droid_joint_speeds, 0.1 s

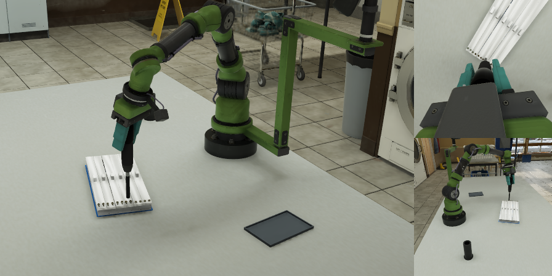R joints -44 34 -17 73 -34 88 65, 451 211 955, 15 -26 -95, -86 -50 0, 36. Camera 950 1445 1538, -47 -79 -40, -87 50 3

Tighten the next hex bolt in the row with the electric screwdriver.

[0.00, 0.00, 0.00, 0.00, 0.00, 0.00, 0.00, 1.00]
